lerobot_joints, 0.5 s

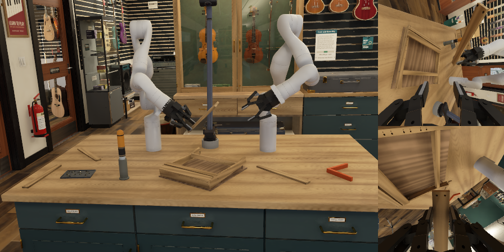R joints 6 19 1 122 -65 57 -89, 389 -62 235, -1 75 -66, -76 42 49, 31. L joints -31 22 -10 114 -51 79 60, 407 216 292, 1 -85 -53, -22 -52 83, 49. Camera 2002 176 633, -96 -14 -24, -14 99 -4
{"right_j1.pos": 6.3, "right_j2.pos": 19.1, "right_j3.pos": 0.6, "right_j4.pos": 122.2, "right_j5.pos": -64.6, "right_j6.pos": 56.6, "right_j7.pos": -89.0, "right_grip.pos": 36, "left_j1.pos": -31.4, "left_j2.pos": 21.8, "left_j3.pos": -10.4, "left_j4.pos": 113.7, "left_j5.pos": -50.6, "left_j6.pos": 78.7, "left_j7.pos": 59.8, "left_grip.pos": 57}

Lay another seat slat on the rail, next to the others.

{"right_j1.pos": 24.0, "right_j2.pos": 17.0, "right_j3.pos": 8.1, "right_j4.pos": 113.5, "right_j5.pos": -38.8, "right_j6.pos": 49.3, "right_j7.pos": -117.5, "right_grip.pos": 26, "left_j1.pos": -28.0, "left_j2.pos": 19.0, "left_j3.pos": -4.4, "left_j4.pos": 112.3, "left_j5.pos": -39.1, "left_j6.pos": 72.8, "left_j7.pos": 41.4, "left_grip.pos": 57}
